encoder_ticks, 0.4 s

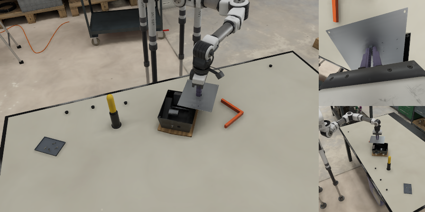R joints -30 95 93 87 85 87 70, 801 -131 153, 1 -1 -100, 81 -59 1, 8. Torso joints 638. Base. Camera 1576 -527 954, -67 18 -72, 29 95 -4
1705,3134,3107,3034,3014,3035,2841,8,638,0,0,2048

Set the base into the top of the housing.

1821,3119,3125,2976,3023,3024,2751,0,638,0,0,2048
